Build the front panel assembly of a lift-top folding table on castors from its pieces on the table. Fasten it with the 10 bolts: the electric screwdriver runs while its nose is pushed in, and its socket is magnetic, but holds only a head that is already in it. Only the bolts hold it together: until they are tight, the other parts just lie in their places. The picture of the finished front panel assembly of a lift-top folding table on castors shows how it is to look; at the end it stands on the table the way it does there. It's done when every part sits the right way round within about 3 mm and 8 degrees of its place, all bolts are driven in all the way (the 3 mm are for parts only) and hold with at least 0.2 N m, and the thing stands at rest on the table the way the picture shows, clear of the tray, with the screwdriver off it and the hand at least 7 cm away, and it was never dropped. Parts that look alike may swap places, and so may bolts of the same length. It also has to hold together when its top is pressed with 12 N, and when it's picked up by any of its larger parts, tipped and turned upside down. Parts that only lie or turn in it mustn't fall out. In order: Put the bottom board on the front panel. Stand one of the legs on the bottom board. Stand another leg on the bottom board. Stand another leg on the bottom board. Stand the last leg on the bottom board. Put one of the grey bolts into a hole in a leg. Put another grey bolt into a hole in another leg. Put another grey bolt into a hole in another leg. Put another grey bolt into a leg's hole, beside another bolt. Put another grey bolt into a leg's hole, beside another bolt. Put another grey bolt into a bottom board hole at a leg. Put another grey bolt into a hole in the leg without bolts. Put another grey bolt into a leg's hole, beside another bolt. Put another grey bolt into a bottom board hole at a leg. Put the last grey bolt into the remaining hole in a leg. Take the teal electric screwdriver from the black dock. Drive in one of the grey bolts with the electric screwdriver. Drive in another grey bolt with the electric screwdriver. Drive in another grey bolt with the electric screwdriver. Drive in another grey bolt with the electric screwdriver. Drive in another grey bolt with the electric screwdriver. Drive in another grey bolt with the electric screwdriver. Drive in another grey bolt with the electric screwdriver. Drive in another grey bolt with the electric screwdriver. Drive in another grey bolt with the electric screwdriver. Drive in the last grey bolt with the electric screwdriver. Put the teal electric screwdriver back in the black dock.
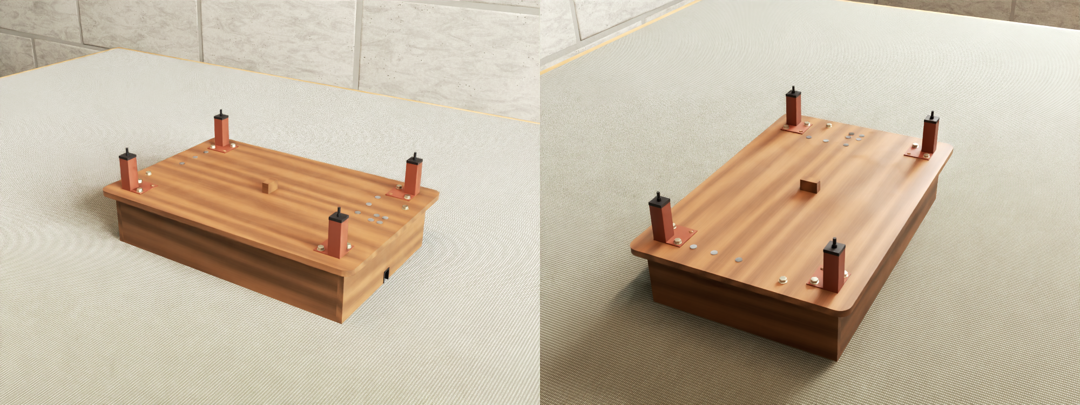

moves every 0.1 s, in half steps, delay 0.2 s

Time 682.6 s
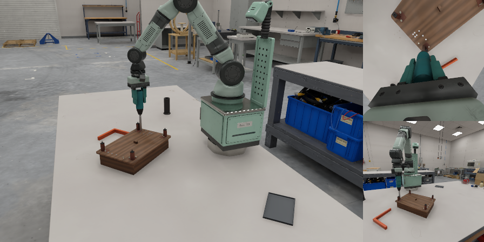C522 R449612585500600500415500448036e504494575

hold
R502506499
hold
hold
hold
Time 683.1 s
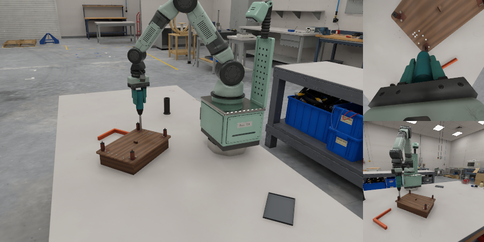C522 R449612585500600500415500448036e504494575

hold
Re495506469
hold
hold
hold
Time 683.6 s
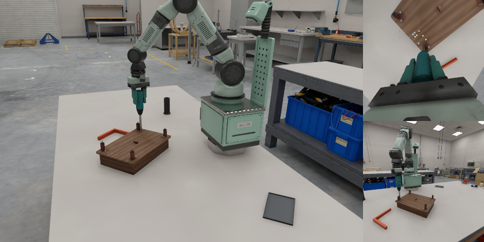C522 R449612585500600500415500448036e504494572

hold
hold
hold
hold
hold
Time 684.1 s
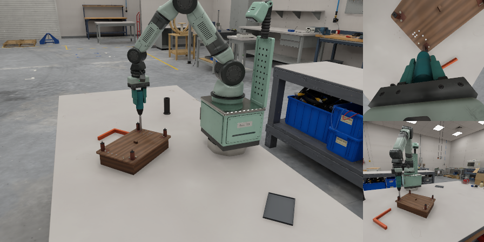C522 R449612585500600500415500448036e504494572

R500504500
R498502495505500498500
R494500487511500495500
R489502474520500491500
R485506465527500488500
